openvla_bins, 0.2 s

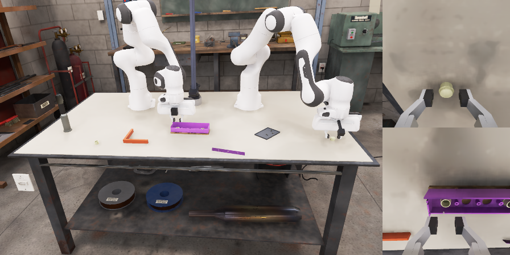R -76 -43 1495, 5 90 43, 98 4 -19, 26. L 687 41 1343, 5 90 43, -98 -4 20, 40. Camera 674, -5 -90 -43

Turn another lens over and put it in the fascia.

128 128 128 128 128 128 84 128 128 128 128 128 128 0
